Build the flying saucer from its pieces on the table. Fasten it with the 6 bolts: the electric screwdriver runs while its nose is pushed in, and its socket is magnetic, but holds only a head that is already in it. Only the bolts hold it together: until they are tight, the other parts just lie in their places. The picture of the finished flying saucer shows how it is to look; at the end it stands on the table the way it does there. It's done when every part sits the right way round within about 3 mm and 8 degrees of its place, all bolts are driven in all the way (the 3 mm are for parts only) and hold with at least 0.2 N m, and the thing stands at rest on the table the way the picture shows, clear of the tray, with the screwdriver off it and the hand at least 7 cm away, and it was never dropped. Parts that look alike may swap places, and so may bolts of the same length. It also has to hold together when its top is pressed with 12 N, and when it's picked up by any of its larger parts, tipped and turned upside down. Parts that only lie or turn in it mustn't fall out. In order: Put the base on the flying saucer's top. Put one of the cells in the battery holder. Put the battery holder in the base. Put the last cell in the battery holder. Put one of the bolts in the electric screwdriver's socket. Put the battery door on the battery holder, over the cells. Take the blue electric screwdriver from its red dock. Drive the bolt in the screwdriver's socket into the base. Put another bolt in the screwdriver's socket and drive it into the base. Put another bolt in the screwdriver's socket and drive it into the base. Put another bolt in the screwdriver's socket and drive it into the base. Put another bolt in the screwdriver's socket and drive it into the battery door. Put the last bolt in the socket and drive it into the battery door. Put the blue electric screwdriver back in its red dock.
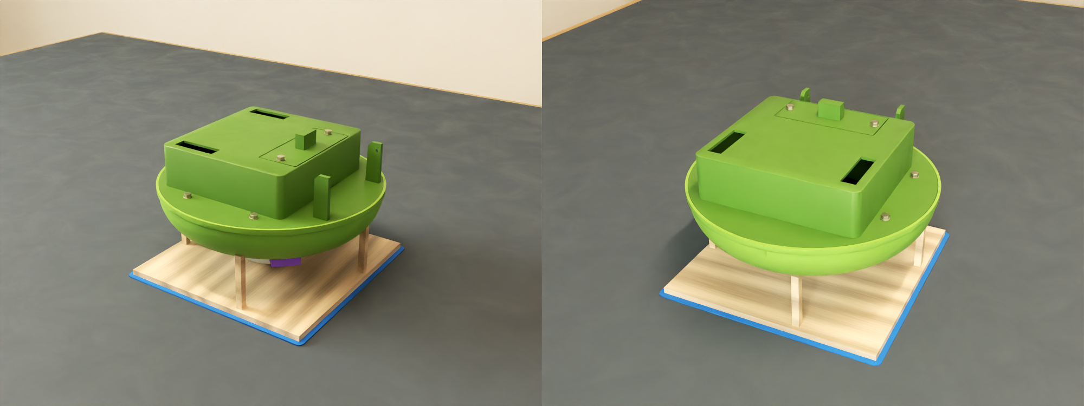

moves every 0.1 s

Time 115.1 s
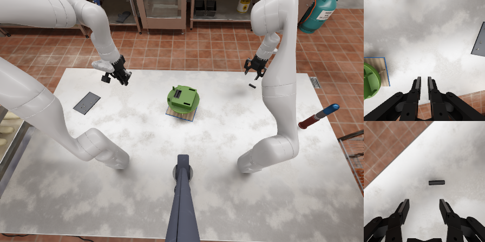C564 R610679420500600500576500436060e567561366 L430649379500600501404500530014e394532318

R515523505501496500500e510514514
R507520503501498500500
R503515500
hold
R499502500
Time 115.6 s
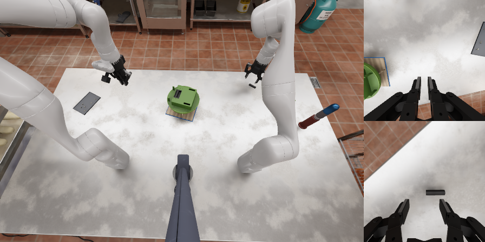C564 R615688421500600501579500439061e570567371 L430649379500600501404500530014e394532318

hold
hold
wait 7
R501501500
R505504498
R510508495
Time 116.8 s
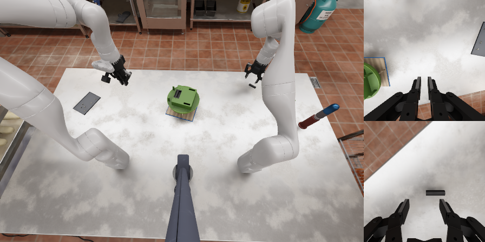C564 R615688421500600501579501439060e571566371 L430649379500600501404500530014e394532318

R513511492
R513512492
R510510494
R506508497
R502506499501499500500
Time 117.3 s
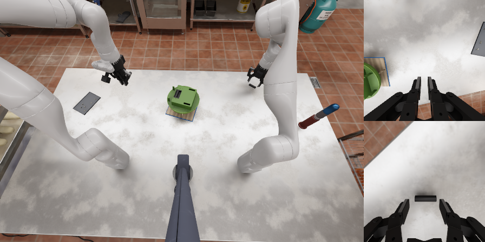C564 R621693418500600501579501439060e575568373 L430649379500600501404500530014e394532318

R502506499
R500505500
R500505501
hold
hold
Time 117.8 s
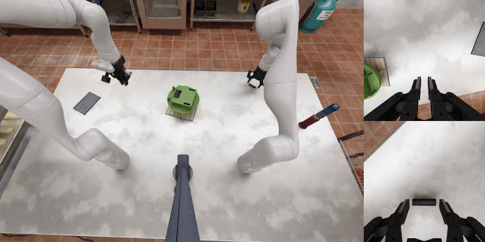C564 R621696418500600501580501440061e576569374 L430649379500600501404500530014e394532318

R500499500500500499481
hold
R499500500500500500500
hold
hold
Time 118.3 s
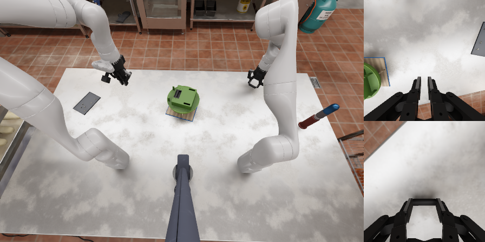C564 R621696418500600501580501439047e575569374 L430649379500600501404500530014e394532318

hold
hold
R500500500500500500490
hold
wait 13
R500495500
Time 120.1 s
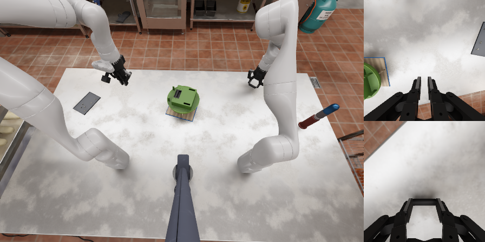C564 R621696418500600501580501439047e575569374 L430649379500600501404500530014e394532318

R500488500
R497479500500498500500
R493473498500496500500
R483470494500492500500e485480481
R472471491500487499500
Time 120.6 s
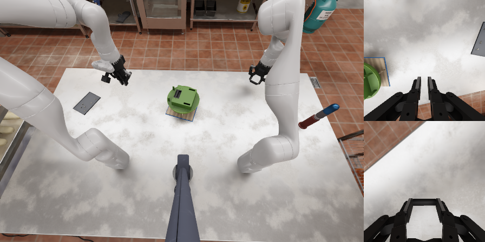C564 R618685417500600502583501444047e573562368 L429649379500600501404500530014e394532318

R460476488500482499500
R455478487501480499500
R454479487501479499500
R453479487500478499500
R454478487500478499500
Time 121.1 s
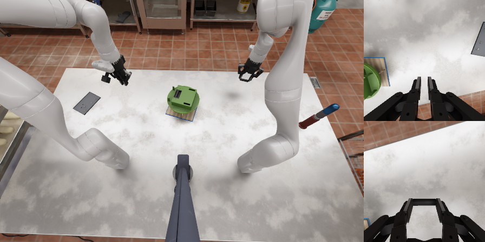C564 R595673410501600504597500478047e562549351 L430649379500600501404500530014e394532318

R454479486500479499500e484482466
R454478487501479499500
R454478486500479499500
R454478486501478499500
R453482485500478498500
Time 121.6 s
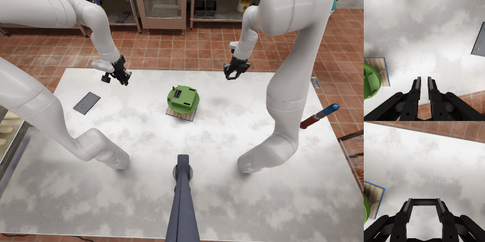C564 R571661402501600506598498517047e557539332 L430649379500600501404500530014e394532318

R453486485500479498500e490492474
R453490485500479498500
R452493485501479498500
R450496485501479498500
R448498485501478498500
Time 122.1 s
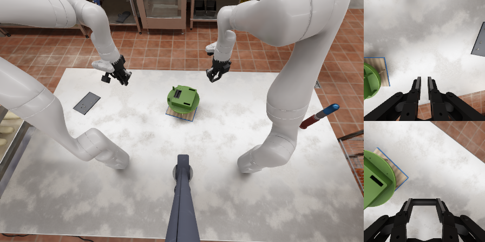C564 R548656395502600508586495550047e552536321 L430649379500600501404500530014e394532318

R448499485500478498500e486502488
R448499485500479498500
R449501485500479498500
R449500486501479498500
R449501485501479498500
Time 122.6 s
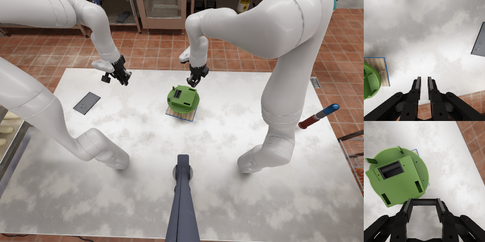C564 R518656386503599510557491582047e545538316 L430649379500600501404500530014e394532318

R452502485501480498500
R458505487500481498500e481509496
R468511490500486499500
R479518494500491500500
R490520497500496500500
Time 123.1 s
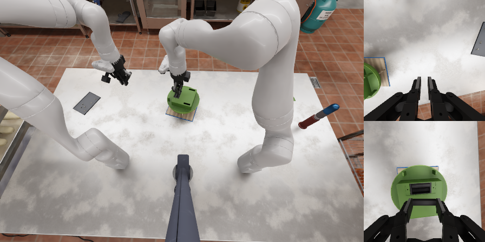C564 R500659380503599511532488594047e536542314 L430649379500600501404500530014e394532318

R496518499
R499512500
hold
hold
R500499499500499500500
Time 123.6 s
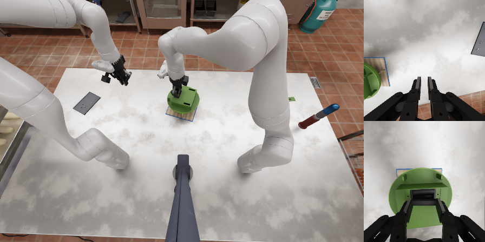C564 R498666379503599511530489595047e534544316 L430649379500600501404500530014e394532318

hold
R500500500
hold
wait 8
R500501500
R500503501500501500500
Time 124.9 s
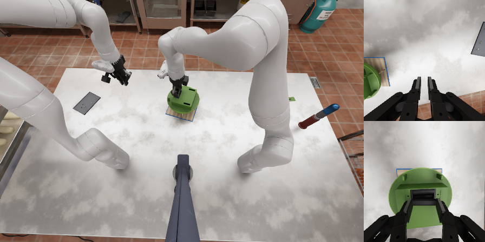C564 R498666379503599511529488595047e534544316 L430649379500600501404500530014e394532318

R500505501
R500505501
R500504500
R500503500
hold
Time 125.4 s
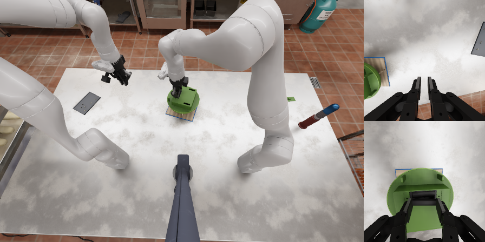C564 R498668379503599511530488595047e533545317 L430649379500600501404500530014e394532318

R499501498
R500501497499500501500
R500501498496500501500
R501501501493500502500
R501502502491500503500
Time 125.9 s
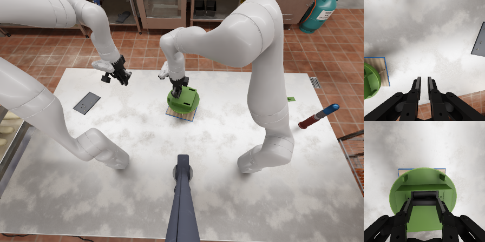C564 R498669379501600505530495595047e534545319 L430649379500600501404500530014e394532318

R501503502493500503500
R500505501
R500506500
R500504500
hold
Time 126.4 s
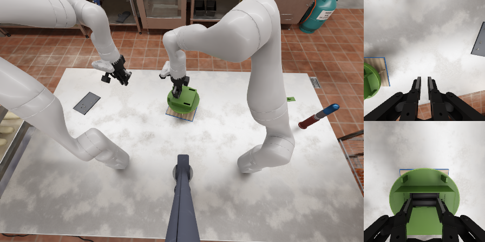C564 R498670379499600500530500596047e534547324 L430649379500600501404500530014e394532318

hold
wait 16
R500501500500500500514
R500501500500500500508 L500496500
L500490499500499500496e498500496
L497485500500498500500e494500493
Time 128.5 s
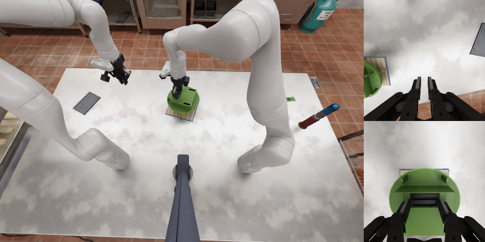C564 R498671379499600500530500596056e534547325 L430647379500600501404500529014e394532317

L493485500500496500500e490501493
R500496500 L483492499500491500506e485503493
R500491500 L472502497500485500500e482504492
R500485501500500500500 L462513497500480500500
R500481500 L458520497500478500500
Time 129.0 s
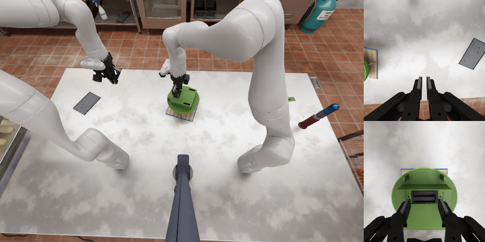C564 R498666379499600500530501596055e535546324 L416647378500600501400500505009e387533312

R501481500 L455523497500476500500
R500482500 L455522497500476500500
R500489500 L456522497500476501500
L456524498501476501500
L456524498501476501500
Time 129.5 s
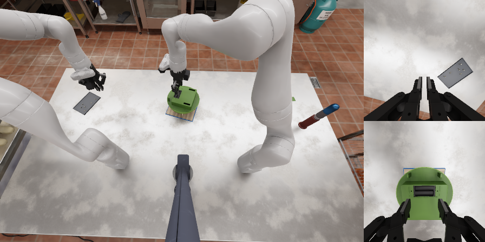C564 R498660379499600500530500596055e538543322 L392659376499600501408499461009e382535311

L455523497501476501500
L455522498501477501500
L455522497501477501500
L455522497501476501500
L455522496501476501500e487509507
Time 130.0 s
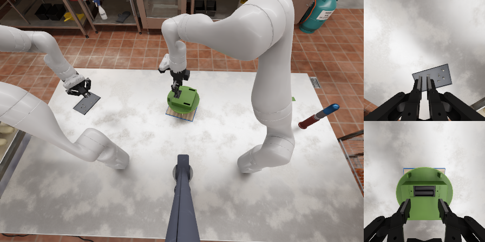C564 R498660379499600500530500596055e538543322 L368672374498600501433499426009e373540313

L455523496501476501500
L455523497501477501500
L458525497501478501500
L462525498501480501500
L473525498501485501500
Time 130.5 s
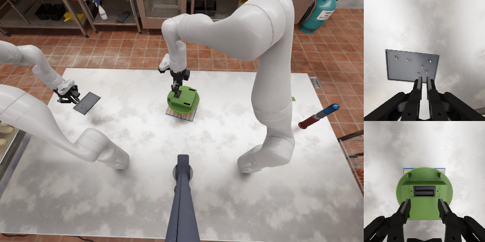C564 R498660379499600500530500596055e538543322 L346685372497600501467500406009e363547317

L483525499501491501500
L492523501500496501500
L496518501500498501500
L499511501
hold
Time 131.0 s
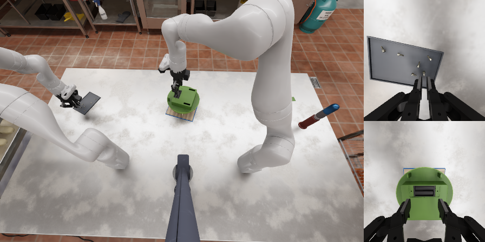C564 R498660379499600500530500596055e538543322 L343694372496600501474500404009e358553322

hold
hold
hold
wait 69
R500499500 L500501500
R500494500 L500504500500499499500
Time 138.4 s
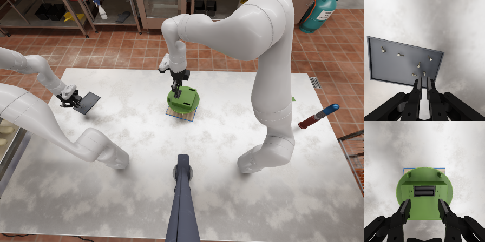C564 R498660379499600500530501596055e538543322 L343694372496600502473500404009e358553323

R501488500500500500475 L499507500500498499500
R506483501500501500500 L498507500
R514483502500503500500 L499505500
R528490503500506500500e513491494 L500504500
R539499503500508500500 L501504500
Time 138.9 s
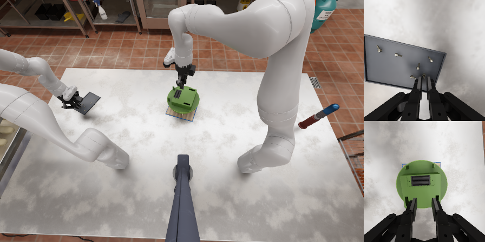C564 R506653380499600500535500594031e543540319 L342697372497600502475501403009e357555324

R548506503500509500500
R551506503500509500500 L501501500500500500491
R553508503500510500500
R552508503500510500500
R552507503500510500500 L500501500
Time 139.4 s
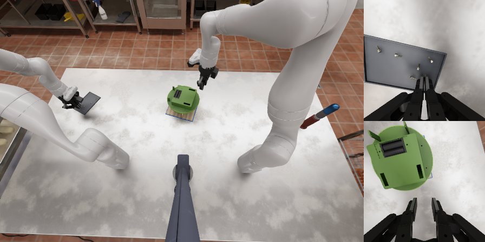C564 R533657382499600500551501586030e554535319 L343697372496600502475501403002e357555324

R552506502500510500500e515495501
R552507502500510499500
R551508503500510499500
R550509503500509500500
R551509503500509500500
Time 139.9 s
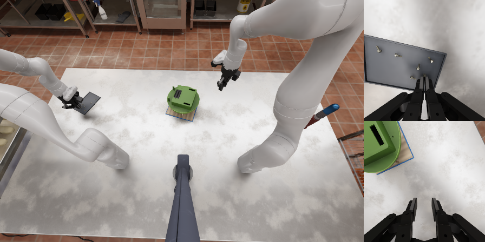C564 R560662384499600500565501576030e562533321 L343697372497600502475501403002e357555324

R551509503500510500500
R551509503500510500500
R551510503500510499500e510504515
R550509503500510499500
R550509503500510500500
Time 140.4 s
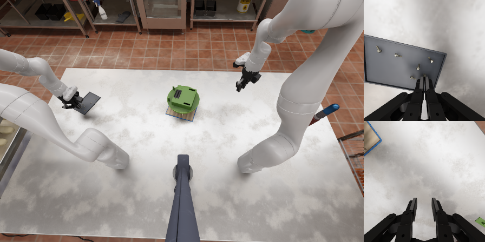C564 R587666386499600500578501563030e569534328 L343697372497600502475501403002e357555324

R552509503500510500500
R551509503500510500500
R550509504500510500500e516508521
R550509504500509500500
R551509504500509500500
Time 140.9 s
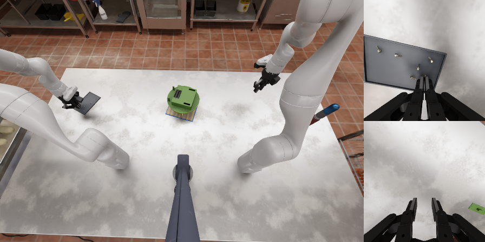C564 R614671388499600500588501548030e578538340 L343697372497600502475501403002e357555324

R551508503501510499500
R551509503500510499500
R551509504500510500500e524515523
R552509504500510500500
R551509503501510500500
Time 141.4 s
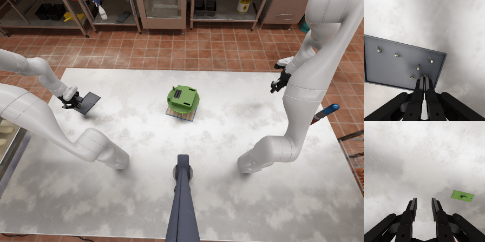C564 R641676391499600500595501531030e592545352 L343697372497600502475501403002e357555324

R551510503501510500500
R551510502500510500500
R551509502500509500500e530521517
R548510503500509500500
R541514504500508500500
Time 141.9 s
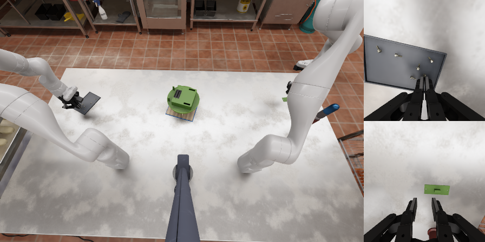C564 R667681392499600500599501514030e608556361 L343697372497600502475501403002e357555324

R529518502501505499500
R518521500501503499500
R508520500
R504517500
R501509500
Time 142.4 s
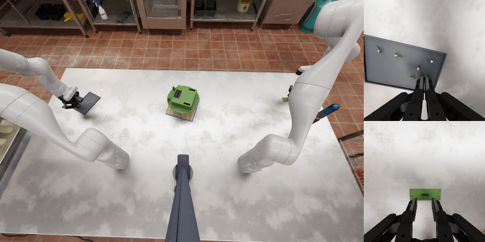C564 R674690393499600501599501510030e617564366 L343697372497600502475501403002e357555324

R500503500
hold
hold
hold
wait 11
R500503500 L500498500
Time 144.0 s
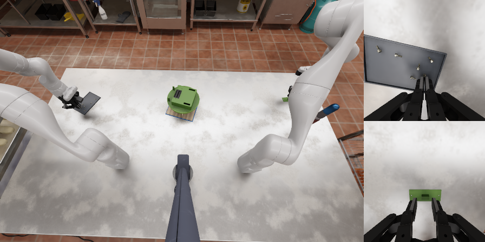C564 R674691393500600501599500510030e617564366 L343697372497600502475501403002e357555324

R501508500 L501492500
R502511499 L502484500500500499500
R502511499500501500500 L507477500499500498500
R501509500 L516477499498500494500
R500508500 L529482500496501490500
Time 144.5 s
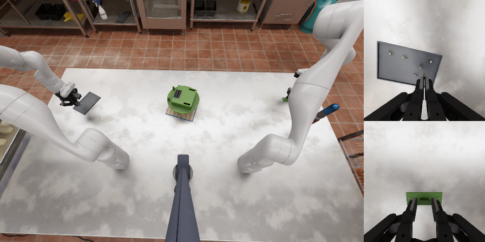C564 R675696393499600501600500510030e619566367 L346689372500600501475501403002e359551320

R500505500 L540491498494501485500
L549498498493501482500
R500501500500500500479 L553500497493502480500
L555500497493502480500
L554499497492502480500
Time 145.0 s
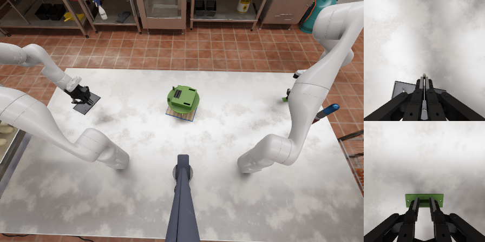C564 R675697393500600501600500509017e619567368 L371686371530595490472498404002e353557321

L554499496492502480500
L554498497493501480500
L554499497493501480500
L554499498493501479500
L554499498493501479500
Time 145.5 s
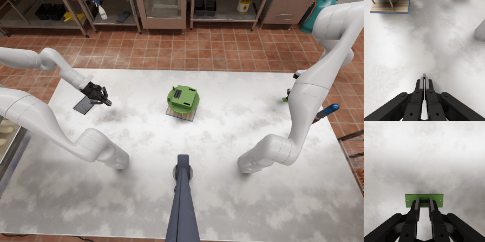C564 R675697393500600501600500509017e619567368 L399686370560577477469497405002e344572330

L554499498494501480500
L554498498494501480500
L554497498494501480500
L553498498493501480500
L553499497494500481500
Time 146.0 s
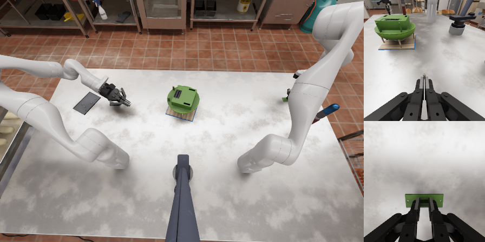C564 R675697393500600501600500509017e619567368 L425685369580551469466498406002e337594341

L550500497495500483500
L545501495496500486500
L537503493497500491500
L529504492498499495500
L521503493
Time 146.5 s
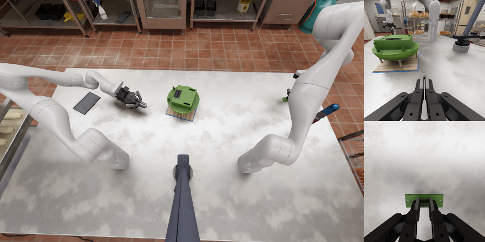C564 R675697393500600501600500509017e619567368 L450685367590526465464499407002e337614350

L513502495500500499500
hold
L501501500
hold
hold
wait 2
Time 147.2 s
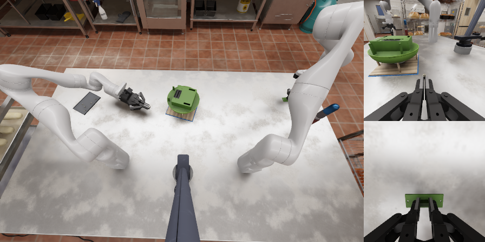C564 R675697393500600501600500509017e619567367 L453686365590526465464499407002e337616351

hold
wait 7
R500494500
R499487500
R496479501500499500500
R491475499500498501500e486486494
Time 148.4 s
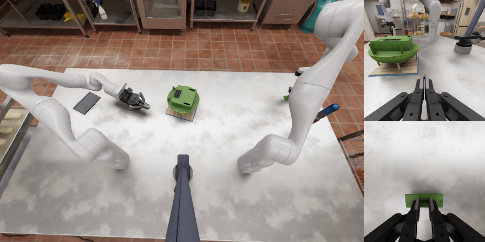C564 R674691393499600501599500510017e618564366 L453686365590526465464499407002e337616351

R480476498500496500500
R467481498500493500500
R455488498499491501500
R450490497499491501500
R448492497500491501500
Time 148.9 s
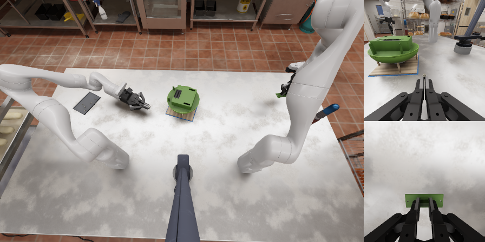C564 R654683391498600501597501524017e604554360 L453686365590526465464499407002e337616351

R448492497500490500500
R448492496500490501500
R447491497500490501500e469483482
R447491497500490501500
R445490498500490501500
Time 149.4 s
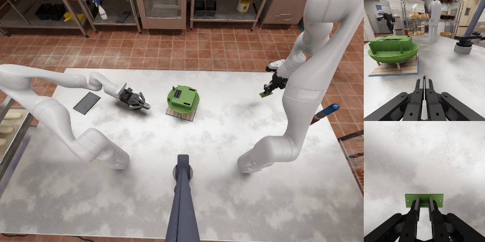C564 R628679389497600502592502539017e589544350 L453686365590526465464499407002e337616351

R446491497500490501500
R447491497500490501500
R449492497500490501500e475490481
R449492498501490501500
R449493497500490500500
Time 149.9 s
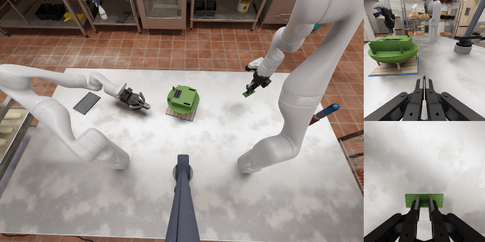C564 R598674387495600502582503557017e576538339 L453686365590526465464499407002e337616351

R448492497500490500500
R447492496500490501500
R448492497501491501500
R448492497501491501500
R449493497501490501500e482498485
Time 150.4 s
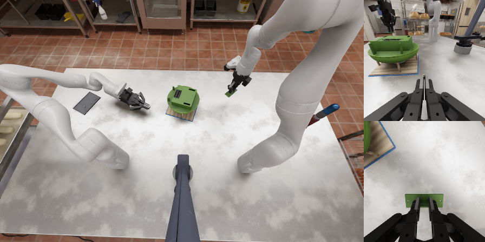C564 R570670385494600502571503570017e568535329 L453686365590526465464499407002e337616351

R448492499501490501500
R447492499500490501500
R446492499501490501500
R446492498501490501500
R447491498501490500500
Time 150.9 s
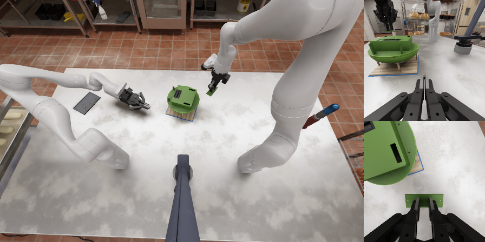C564 R542665384493600502557502582017e559535323 L453686365590526465464499407002e337616351

R448491497501490500500
R448492497501490501500e481505495
R447492498501490501500
R447492498500490501500
R447492496500490501500
